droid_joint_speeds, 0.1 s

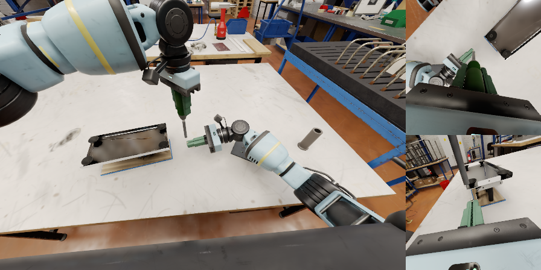R joints 68 20 -47 75 115 -61 101, 534 21 89, -8 98 -20, 100 9 0, 2. L joints 131 13 -89 79 102 -96 19, 535 30 273, 0 0 -100, 74 67 0, 31. Torso joints 394. Base. Camera 196 -6 534, 65 -5 -76, -8 -100 0

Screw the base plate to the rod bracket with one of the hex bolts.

[0.00, -0.01, 0.01, -0.04, 0.01, -0.02, -0.03, 1.00, 0.00, 0.00, 0.00, -0.01, 0.00, 0.00, 0.00, 0.99, 0.000, 0.000, 0.000, 0.00]
